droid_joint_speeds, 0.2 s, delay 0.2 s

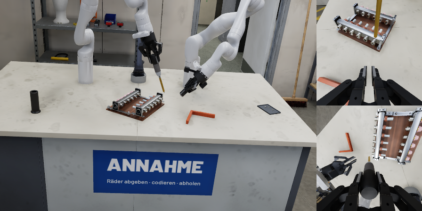R joints 42 19 -3 93 -15 53 -63, 375 73 1032, 3 34 -94, -43 -85 -31, 31. L joints -53 48 -51 121 -6 33 107, 401 246 863, -1 -64 -77, -100 2 -1, 11. Camera 2093 -18 1566, -90 7 -42, 4 100 7

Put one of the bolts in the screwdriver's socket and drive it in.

[0.35, -0.23, 0.09, 0.18, 0.36, 0.39, -0.91, 0.99, -0.03, -0.16, 0.17, -0.23, 0.42, 0.43, 0.18, 0.87]
